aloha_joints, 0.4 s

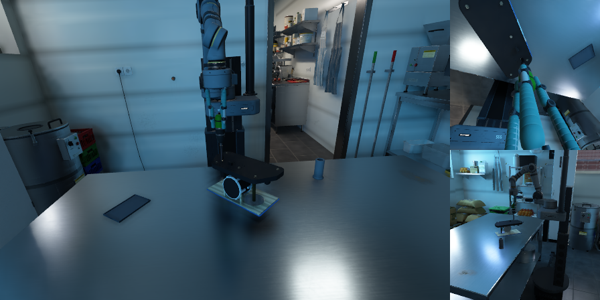R joints 21 -27 7 121 -17 60 -72, 479 -30 296, -1 -1 -100, 89 -46 0, 35. Torso joints 813. Base. Camera 1292 -33 512, -93 2 -37, 4 100 -5
[0.368, -0.471, 0.131, 2.120, -0.288, 1.048, -1.263, 0.28, 0.813, 0.000, 0.000, 0.000]

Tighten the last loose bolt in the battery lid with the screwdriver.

[0.367, -0.470, 0.139, 2.122, -0.284, 1.036, -1.260, 0.00, 0.813, 0.000, 0.000, 0.000]
